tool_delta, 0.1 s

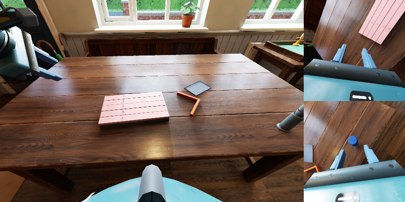R 560 205 286, 33 87 37, 73 1 -68, 57. L -298 174 339, 11 77 63, 38 56 -74, 48. Base. Head 0 42. Camera 451, 0 67 74, 100 0 0

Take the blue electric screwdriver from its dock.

R500499514499500500500 E500501
